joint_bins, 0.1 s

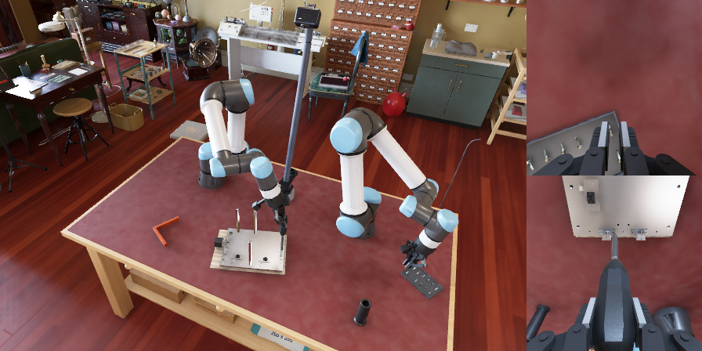R joints 40 16 93 117 71 -68, 394 141 232, -11 33 -94, -94 -34 -1, 32. L joints -80 -12 140 113 86 47, 252 655 83, 3 -23 -97, -79 -59 12, 10. Camera 1371 488 1252, -72 -33 -61, -42 91 2

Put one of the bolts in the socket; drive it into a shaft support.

128 128 128 128 128 128 66 124 132 129 140 130 137 28
